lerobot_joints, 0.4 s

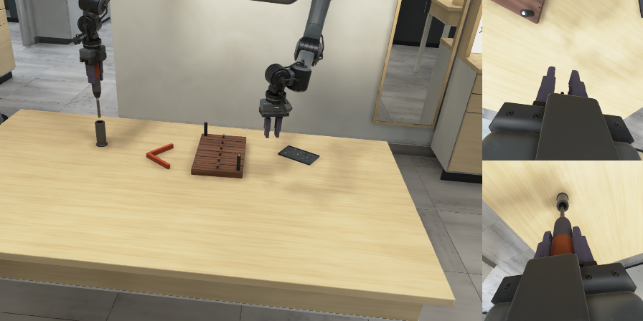R joints 88 52 -120 62 -61 13 17, 529 -512 285, 0 0 -100, 100 -6 0, 34. L joints 24 -3 9 70 -58 -97 -97, 534 206 208, -1 -1 -100, -53 85 0, 26. Torso joints 636. Base. Camera 1959 563 893, -83 -27 -48, -34 94 6
{"right_j1.pos": 87.8, "right_j2.pos": 51.8, "right_j3.pos": -119.6, "right_j4.pos": 61.9, "right_j5.pos": -61.3, "right_j6.pos": 13.0, "right_j7.pos": 17.4, "right_grip.pos": 36, "left_j1.pos": 23.7, "left_j2.pos": -3.0, "left_j3.pos": 9.0, "left_j4.pos": 70.3, "left_j5.pos": -58.4, "left_j6.pos": -97.2, "left_j7.pos": -97.0, "left_grip.pos": 27, "t1.pos": 636.3, "forward.pos": 0.0, "left.pos": 0.0, "turn_left.pos": 0.0}

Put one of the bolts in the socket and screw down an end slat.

{"right_j1.pos": 87.7, "right_j2.pos": 51.8, "right_j3.pos": -119.4, "right_j4.pos": 62.4, "right_j5.pos": -61.3, "right_j6.pos": 12.9, "right_j7.pos": 17.9, "right_grip.pos": 0, "left_j1.pos": 23.6, "left_j2.pos": -2.9, "left_j3.pos": 9.4, "left_j4.pos": 70.5, "left_j5.pos": -58.6, "left_j6.pos": -97.4, "left_j7.pos": -97.2, "left_grip.pos": 27, "t1.pos": 636.4, "forward.pos": -1.4, "left.pos": 12.0, "turn_left.pos": -0.2}
